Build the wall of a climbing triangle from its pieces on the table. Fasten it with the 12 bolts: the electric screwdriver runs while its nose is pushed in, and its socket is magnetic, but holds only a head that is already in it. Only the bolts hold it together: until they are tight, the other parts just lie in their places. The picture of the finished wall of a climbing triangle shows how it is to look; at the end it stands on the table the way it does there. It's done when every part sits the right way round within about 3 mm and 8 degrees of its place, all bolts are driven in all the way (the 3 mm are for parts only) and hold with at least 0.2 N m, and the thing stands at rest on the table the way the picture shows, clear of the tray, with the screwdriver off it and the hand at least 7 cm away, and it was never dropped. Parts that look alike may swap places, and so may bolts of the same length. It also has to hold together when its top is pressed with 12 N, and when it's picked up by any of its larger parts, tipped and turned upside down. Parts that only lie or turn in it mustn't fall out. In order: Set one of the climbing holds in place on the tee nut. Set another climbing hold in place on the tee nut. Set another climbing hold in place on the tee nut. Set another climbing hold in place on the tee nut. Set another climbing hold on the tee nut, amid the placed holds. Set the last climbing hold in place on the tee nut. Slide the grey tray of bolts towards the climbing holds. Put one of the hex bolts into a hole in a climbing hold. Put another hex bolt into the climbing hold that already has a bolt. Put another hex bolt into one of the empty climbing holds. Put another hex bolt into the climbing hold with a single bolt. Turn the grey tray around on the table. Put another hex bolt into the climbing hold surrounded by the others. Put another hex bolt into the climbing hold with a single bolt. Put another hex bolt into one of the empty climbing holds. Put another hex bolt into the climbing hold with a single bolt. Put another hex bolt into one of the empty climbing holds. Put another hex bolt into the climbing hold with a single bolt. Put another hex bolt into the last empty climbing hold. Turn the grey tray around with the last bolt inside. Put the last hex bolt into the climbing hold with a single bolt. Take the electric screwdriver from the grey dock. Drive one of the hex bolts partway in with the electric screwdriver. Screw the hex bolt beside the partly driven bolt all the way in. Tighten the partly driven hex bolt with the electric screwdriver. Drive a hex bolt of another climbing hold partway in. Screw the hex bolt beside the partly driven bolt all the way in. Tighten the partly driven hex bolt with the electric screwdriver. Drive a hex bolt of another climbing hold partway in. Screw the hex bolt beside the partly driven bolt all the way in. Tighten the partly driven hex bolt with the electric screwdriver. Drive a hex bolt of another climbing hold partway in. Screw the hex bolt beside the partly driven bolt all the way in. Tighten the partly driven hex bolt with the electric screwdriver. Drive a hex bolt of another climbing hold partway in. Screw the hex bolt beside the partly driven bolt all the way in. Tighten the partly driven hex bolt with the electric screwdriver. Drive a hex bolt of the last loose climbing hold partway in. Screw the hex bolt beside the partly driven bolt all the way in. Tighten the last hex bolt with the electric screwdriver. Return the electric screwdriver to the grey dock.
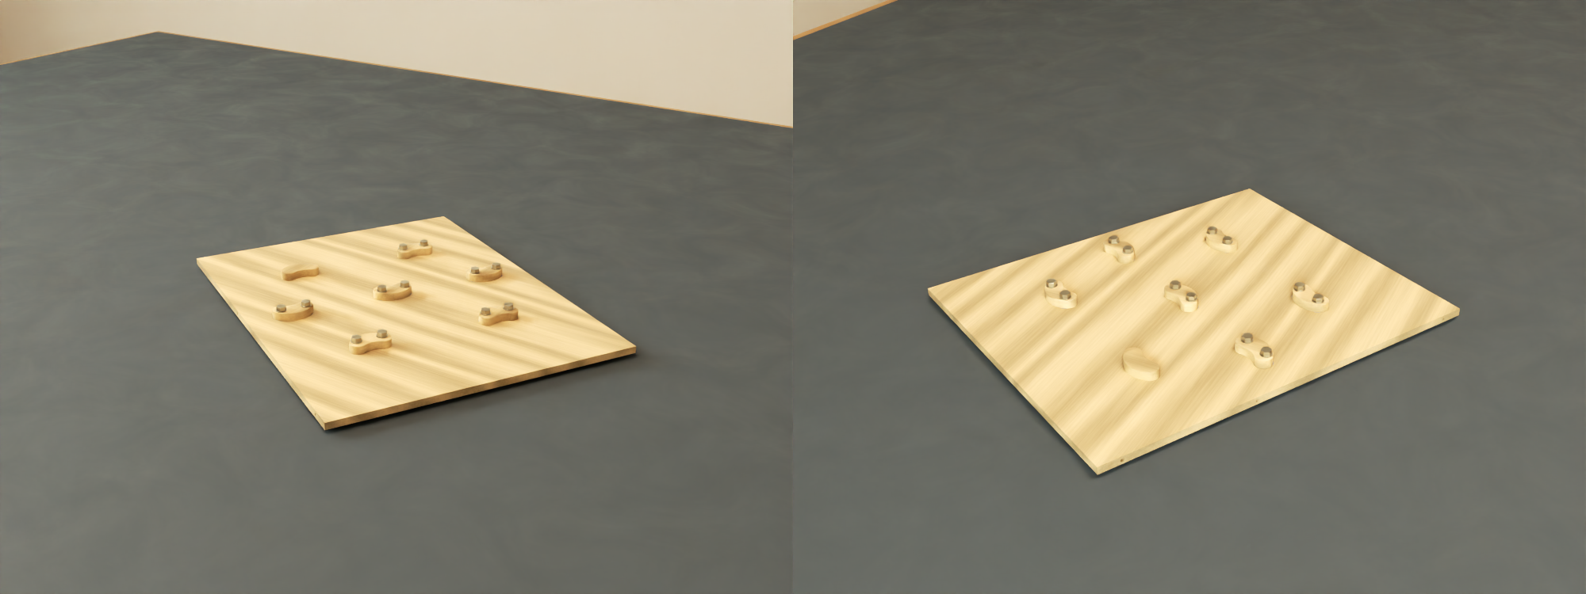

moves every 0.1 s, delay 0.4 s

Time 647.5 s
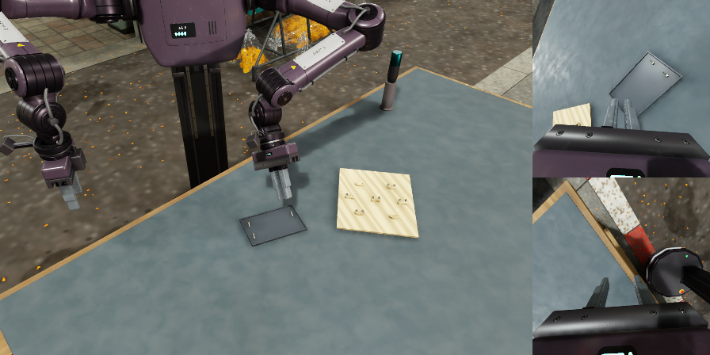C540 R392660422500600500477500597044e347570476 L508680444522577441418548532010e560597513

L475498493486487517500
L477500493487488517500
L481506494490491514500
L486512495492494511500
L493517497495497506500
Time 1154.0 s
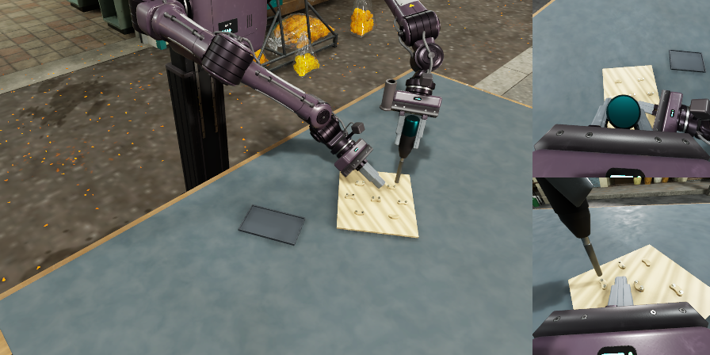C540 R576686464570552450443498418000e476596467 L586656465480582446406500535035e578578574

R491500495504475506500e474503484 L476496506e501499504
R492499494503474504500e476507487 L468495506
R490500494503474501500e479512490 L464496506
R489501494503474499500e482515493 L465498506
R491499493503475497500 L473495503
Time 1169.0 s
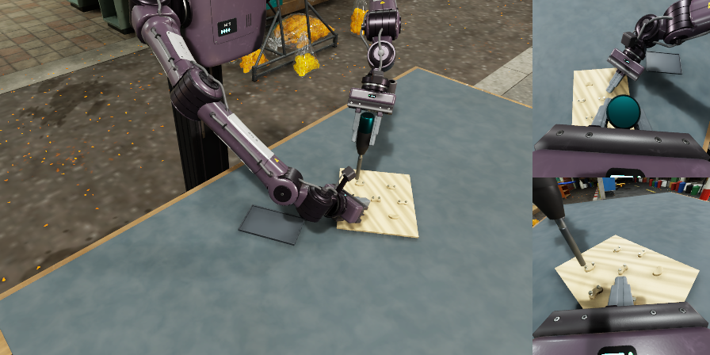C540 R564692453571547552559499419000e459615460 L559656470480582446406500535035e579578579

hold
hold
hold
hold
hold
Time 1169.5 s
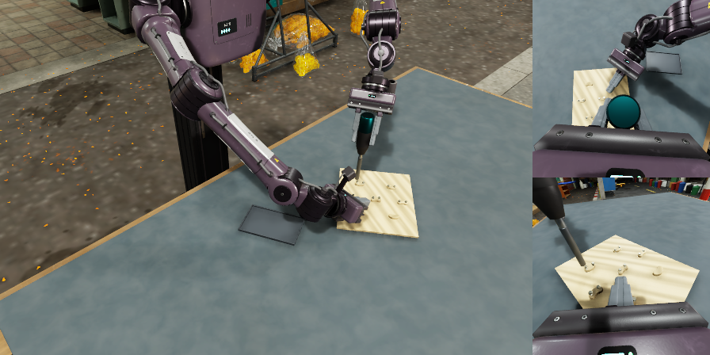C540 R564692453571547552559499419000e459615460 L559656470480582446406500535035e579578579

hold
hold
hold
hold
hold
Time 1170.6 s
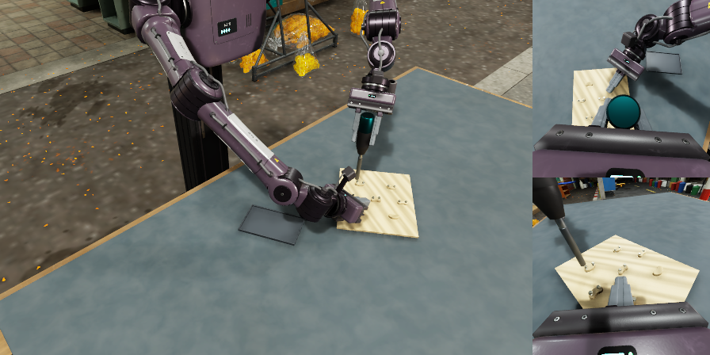C540 R564692453571547552559499419000e459615460 L559656470480582446406500535035e579578579

L502502501
L501502500
L500501500
L500502500
hold
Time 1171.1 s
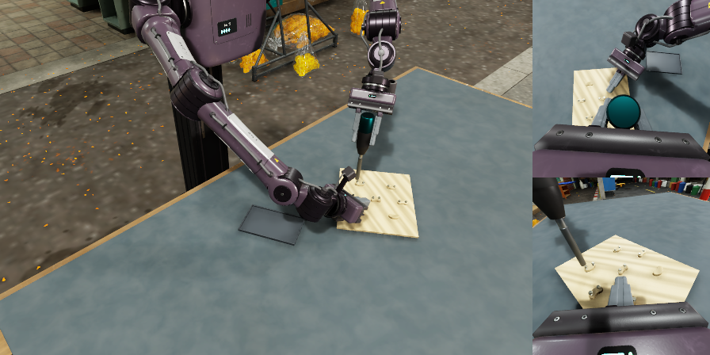C540 R564692453571547552559499419000e459615460 L560657470480582446406500535035e579578580

L499501501
hold
L499500501
L499499501
hold
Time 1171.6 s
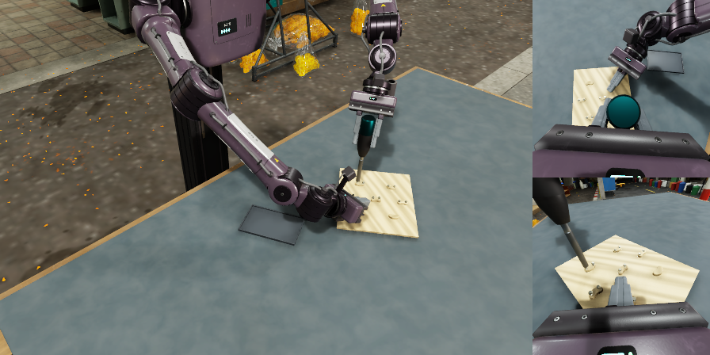C540 R564692453571547552559499419000e459615460 L560658470480582446406500535035e579579579

L499499500
hold
L499499501
L499500501
L499500501
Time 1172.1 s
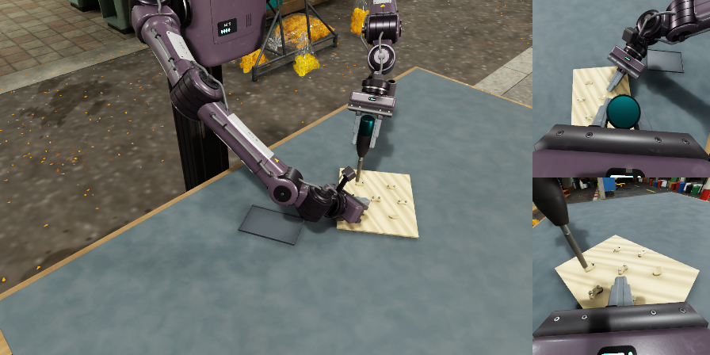C540 R564692453571547552559499419000e459615460 L560658470480582446406500535035e579579579

hold
hold
hold
hold
hold
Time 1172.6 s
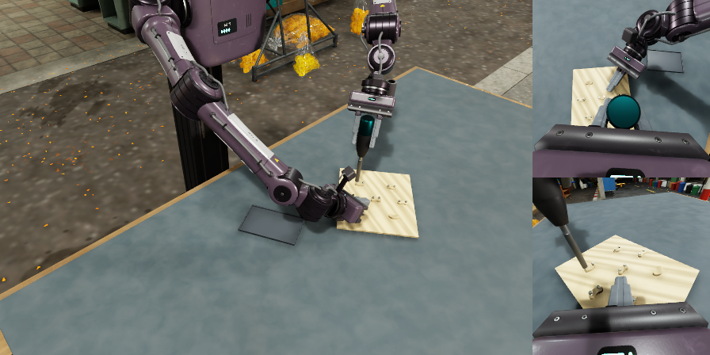C540 R564692453571547552559499419000e459615461 L560658470480582446406500535035e579579579

hold
hold
hold
hold
hold
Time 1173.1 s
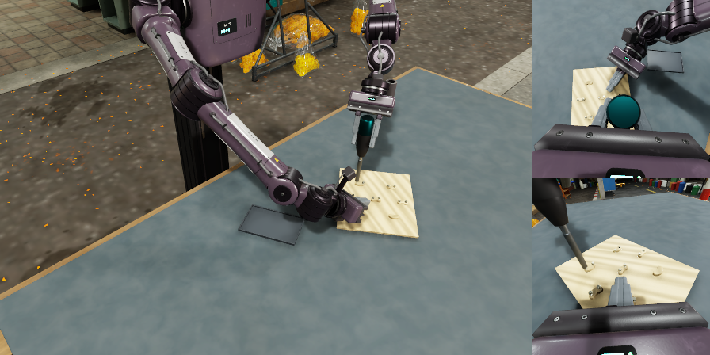C540 R564692453571547552559499419000e459615461 L560658470480582446406500535035e579579579

hold
hold
hold
hold
hold
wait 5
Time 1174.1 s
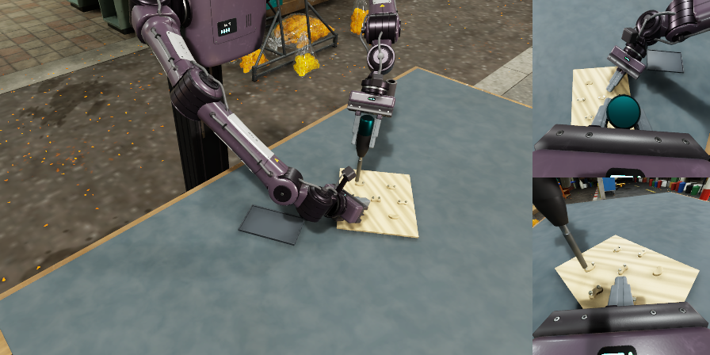C540 R564692453571547552559499419000e459615461 L560658470480582446406500535035e579579580

hold
hold
hold
hold
hold
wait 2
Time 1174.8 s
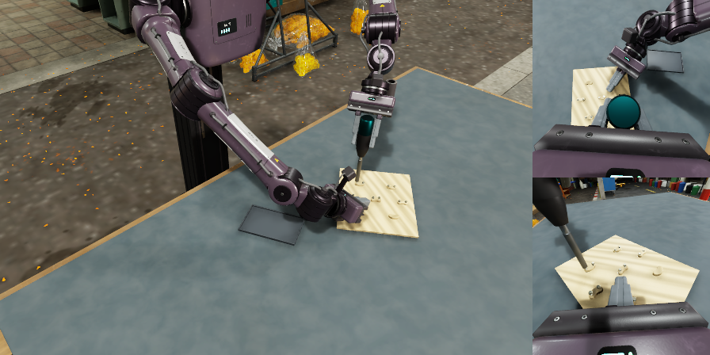C540 R564692453571547552559499419000e459615461 L560658470480582446406500535035e579579580

hold
hold
L499502500
L499504500
L500505500
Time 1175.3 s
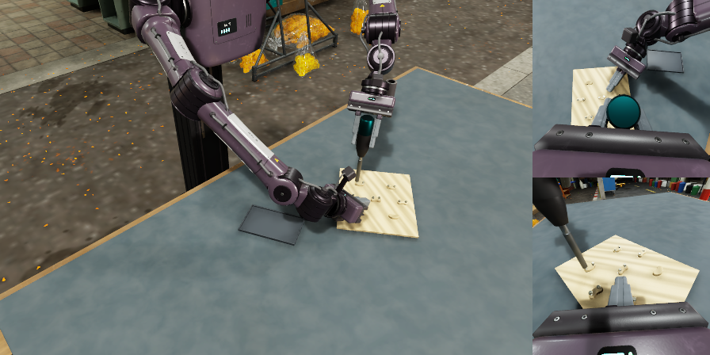C540 R564692453571547552559499419000e459615461 L560658470480582446406500535035e579579580

L500506500
hold
hold
L498504501
hold
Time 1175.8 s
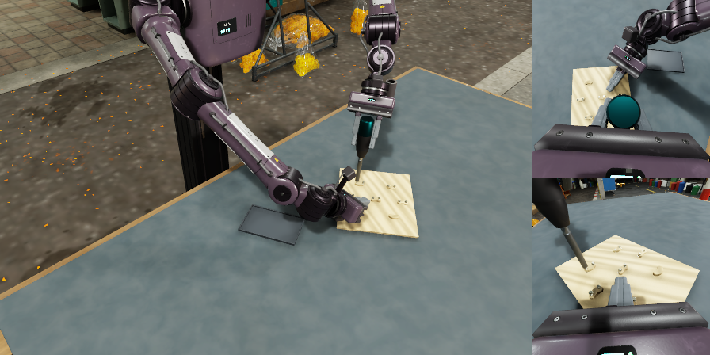C540 R564692453571547552559499419000e459615461 L560659470480582446406500535035e579579579

hold
hold
L499505501
hold
hold
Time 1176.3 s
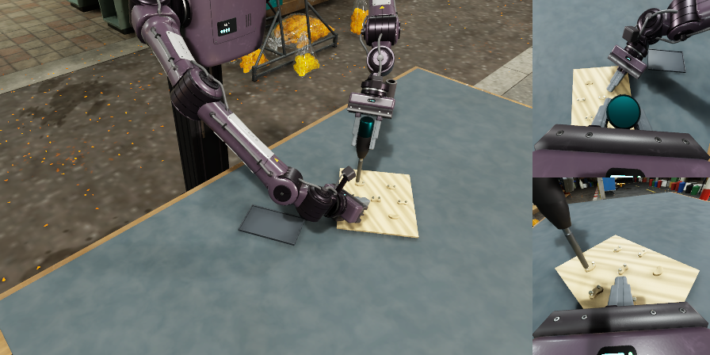C540 R564692453571547552559499419000e459615461 L560659470481582446406501535035e579579579

hold
hold
hold
hold
L499504501
L499501501
L499498501
L498498501
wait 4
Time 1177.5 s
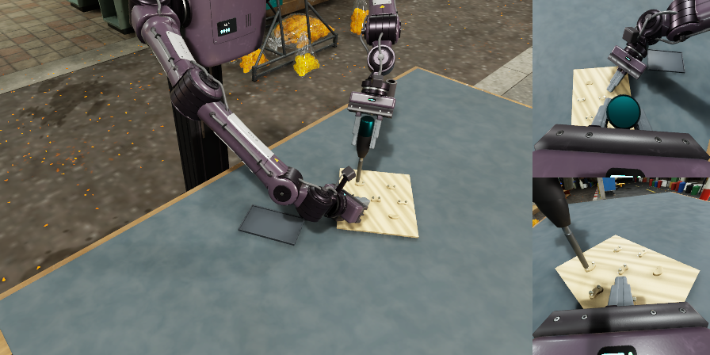C540 R564692453571547552559499419000e459615461 L560659470481582446406501535035e579579579

hold
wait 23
L499498501
L499496501
L500494500
L501492499
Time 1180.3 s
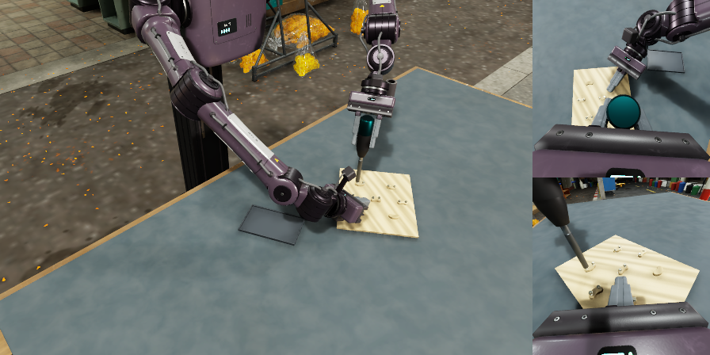C540 R564692453571547552559499419000e459615461 L560658470481582446406501535035e579579580

L500492499
L499494500
hold
hold
hold
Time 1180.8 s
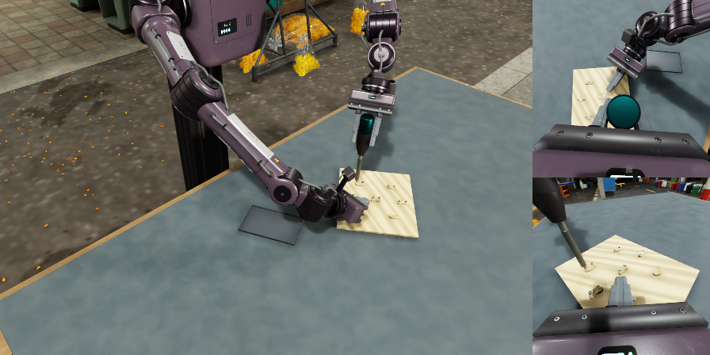C540 R564692453571547552559499420000e459615460 L560657470480582447406500535035e579578580

hold
hold
hold
hold
hold
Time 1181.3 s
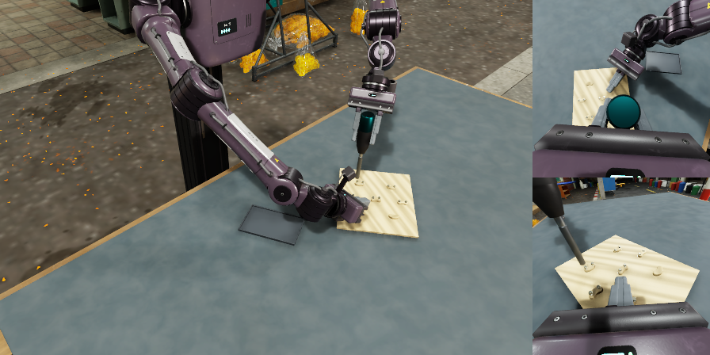C540 R564692453571547552559499419000e459615460 L560656470480582446406500535035e579578580

hold
hold
hold
hold
hold
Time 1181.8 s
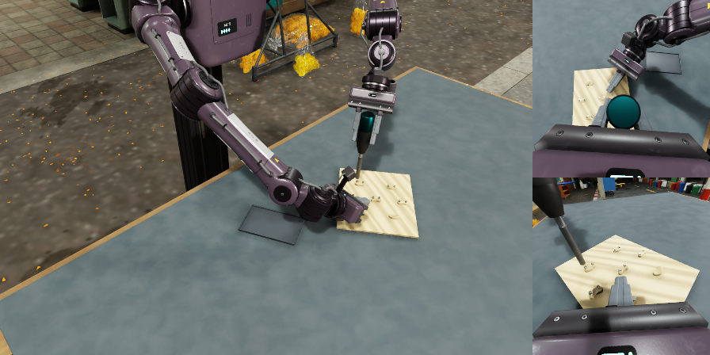C540 R564692453571547552559499419000e459615460 L560656470480582446406500535035e579578580

hold
hold
hold
hold
hold
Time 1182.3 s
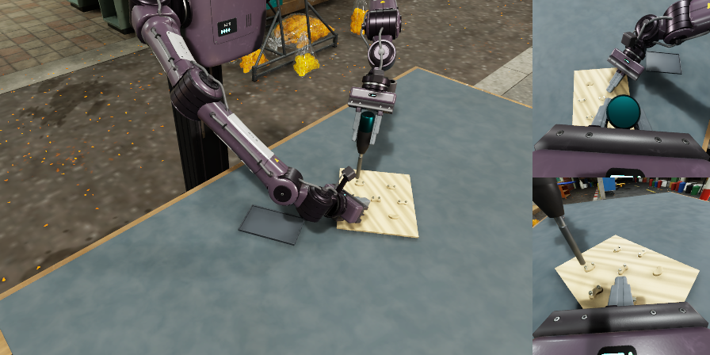C540 R564692453571547552559499419000e459615460 L560656470480582446406500535035e579578580

hold
hold
hold
hold
hold
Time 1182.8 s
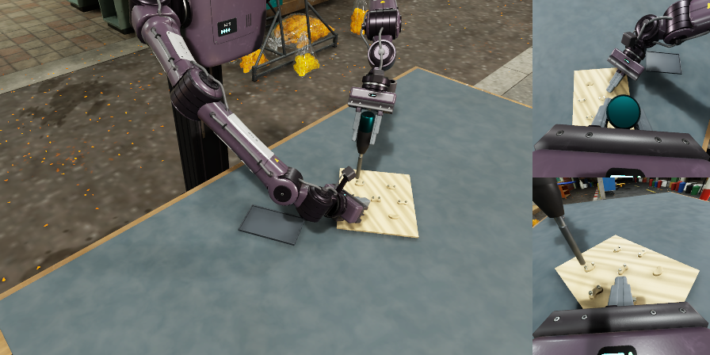C540 R564692453571547552559499419000e459615460 L560656470480582446406500535035e579578580

hold
hold
hold
hold
hold
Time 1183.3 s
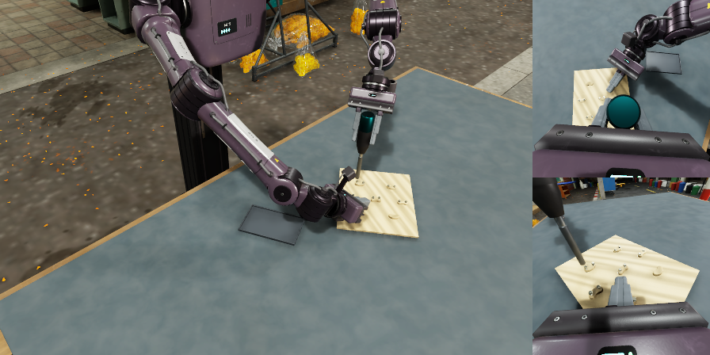C540 R564692453571547552559499419000e459615460 L560656470480582446406500535035e579578580

hold
hold
hold
hold
hold
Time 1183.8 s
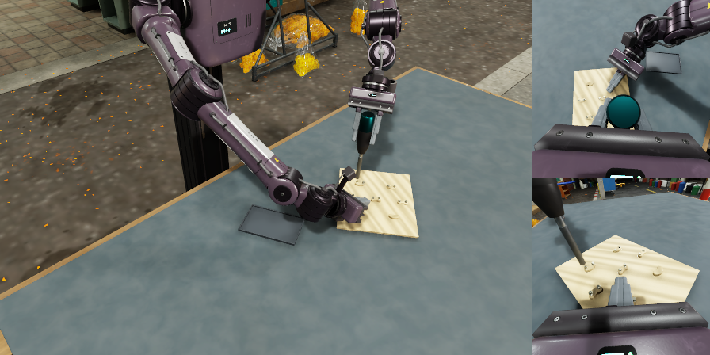C540 R564692453571547552559499419000e459615460 L560656470480582446406500535035e579578580

hold
hold
hold
hold
hold
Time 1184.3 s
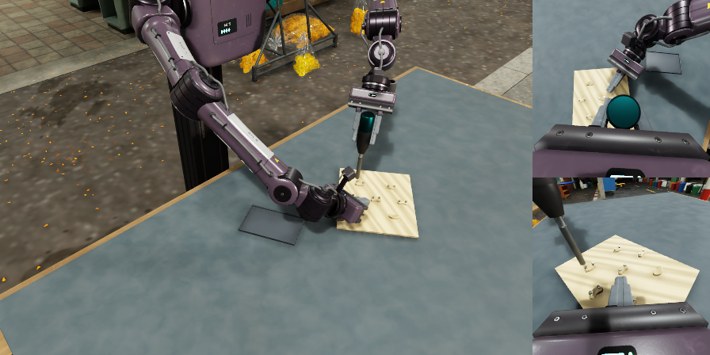C540 R564692453571547552559499419000e459615460 L560656470480582446406500535035e579578580

hold
L500499500
L500502500
L500504501
L500503501
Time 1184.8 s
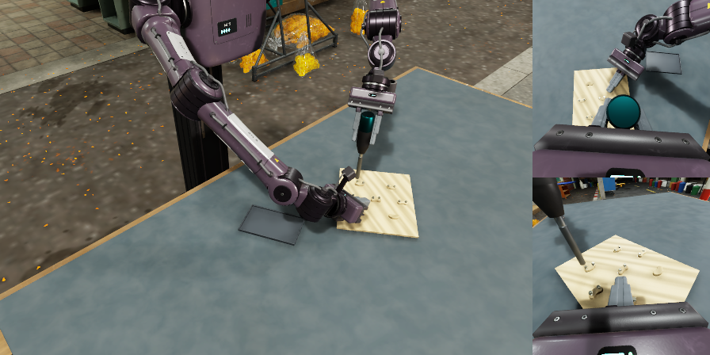C540 R564692453571547552559499419000e459615460 L560656470480582446406500535035e579578580

L500501501
L500501500
L500501500
L500501500
L500501501
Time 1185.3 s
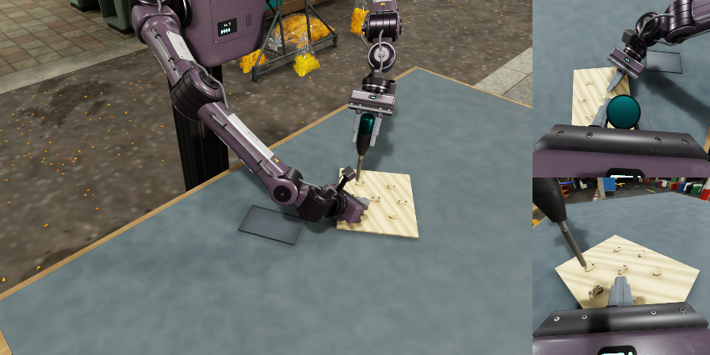C540 R564692453571547552559499419000e459615460 L560657470480582446406500535035e579579580

L499500501
hold
hold
hold
hold
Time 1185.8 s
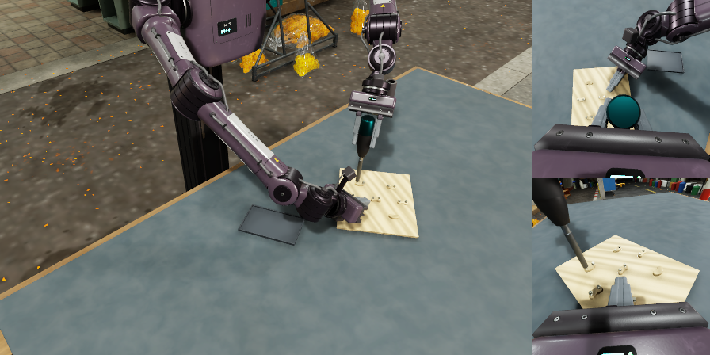C540 R564692453571547552559499419000e459615460 L560658470480582446406500535035e579579580

L499500501
L499501501e499498497
hold
hold
hold
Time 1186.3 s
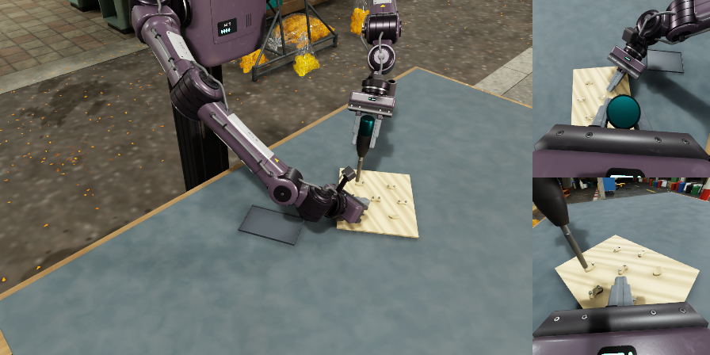C540 R564692453571547552559499419000e459615460 L560658470480582446406500535035e579579579

hold
hold
hold
hold
hold
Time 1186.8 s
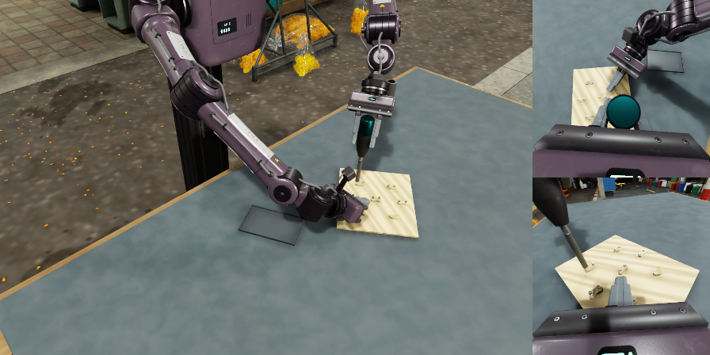C540 R564692453571547552559499419000e459615461 L560658470480582446406500535035e579578579

hold
hold
hold
hold
hold
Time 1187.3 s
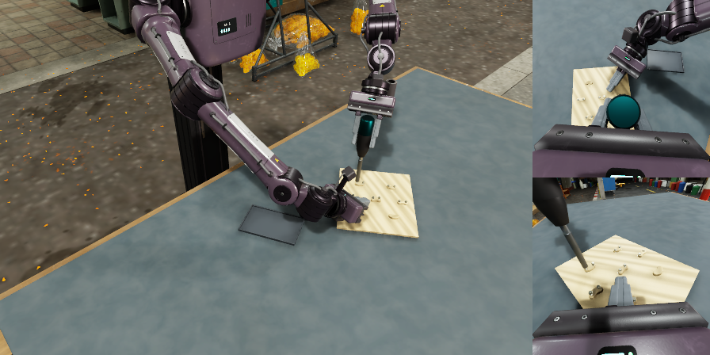C540 R564692453571547552559499419000e459615461 L560658470480582446406500535035e579578579

hold
hold
hold
hold
hold
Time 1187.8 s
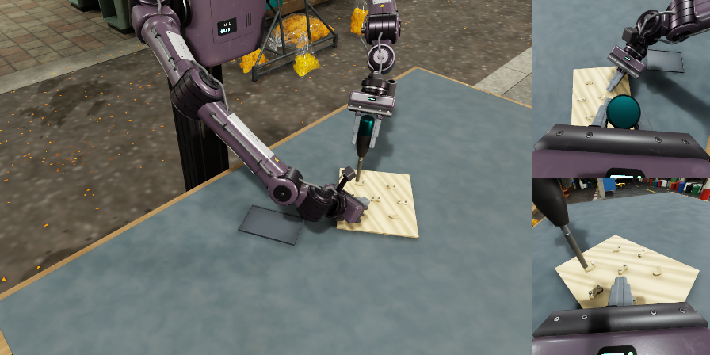C540 R564692453571547552559499419000e459615461 L560658470480582446406500535035e579578579

hold
hold
hold
hold
hold
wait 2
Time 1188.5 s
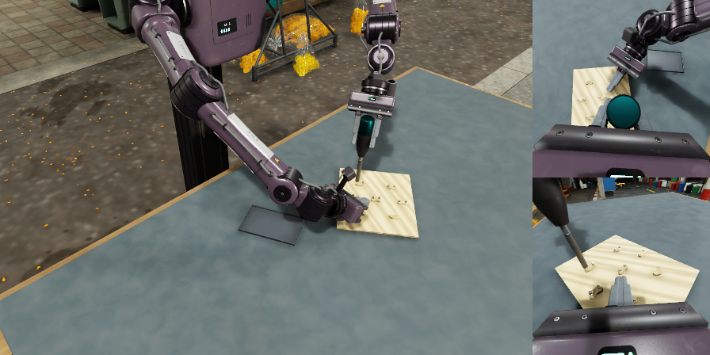C540 R564692453571547552559499419000e459615461 L560658470480582446406500535035e579578579

hold
hold
hold
hold
hold
hold
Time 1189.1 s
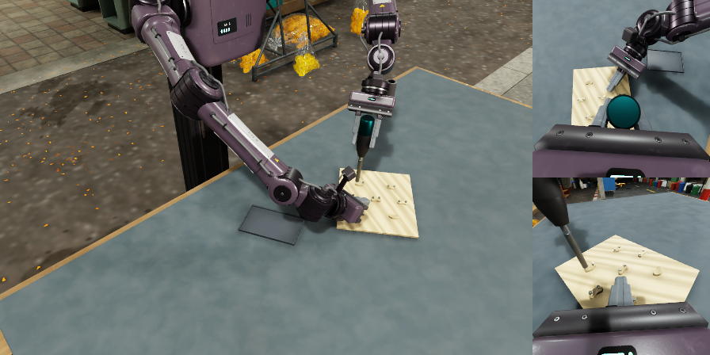C540 R564692453571547552559499419000e459615461 L560658470480582446406500535035e579578579

L499500500
L499498500
L499495500
L500493500
L500492500
L500494500
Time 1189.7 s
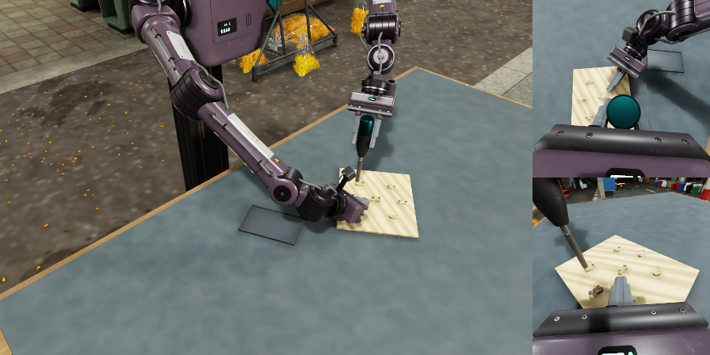C540 R564692453571547552559499419000e459615461 L560658470480582446406500535035e579578579

L499496500
hold
hold
hold
hold
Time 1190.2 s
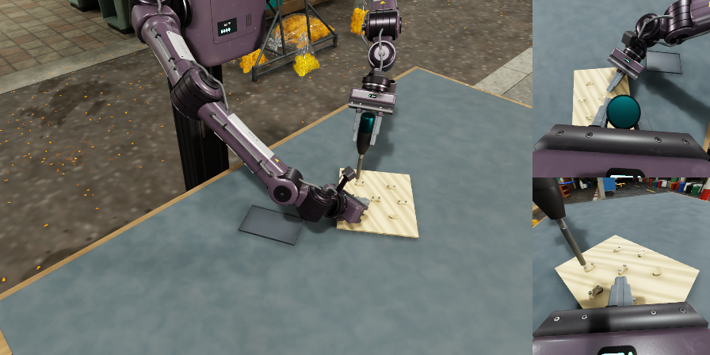C540 R564692453571547552559499419000e459615461 L560656470480582447406500535035e579577580

hold
hold
hold
hold
hold
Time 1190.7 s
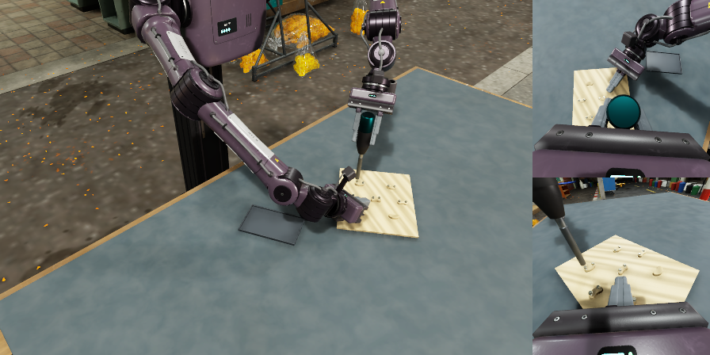C540 R564692453571547552559499419000e459615461 L560656470480582446406500535035e579577580

hold
hold
hold
hold
hold
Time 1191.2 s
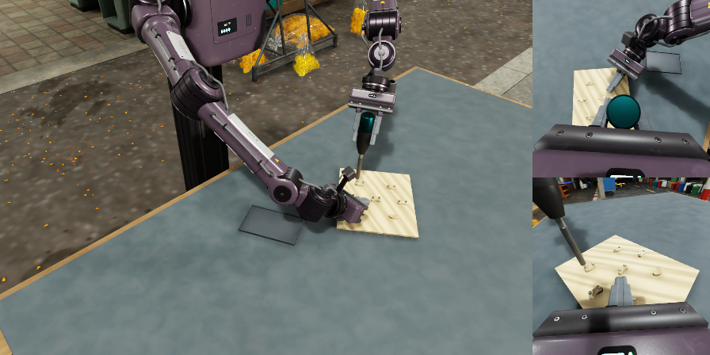C540 R564692453571547552559499419000e459615461 L560656470480582446406500535035e579577580

hold
hold
hold
hold
hold
